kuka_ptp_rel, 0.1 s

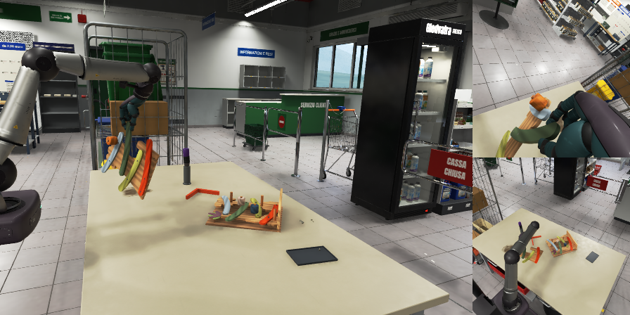R joints -18 25 -2 67 36 99 -105, 464 233 395, 0 0 -100, -55 83 0, 10, tips 18 30 124, 18 65 125, 7 45 63, -10 43 56, -22 42 51. Torso joints 642. Base. Camera 364 -1121 573, 37 90 -22, 93 -38 3

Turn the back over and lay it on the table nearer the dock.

PTP_REL {A1 0.00, A2 0.03, A3 0.07, A4 -0.42, A5 0.03, A6 0.28, A7 0.30}
GRIP(0.0)
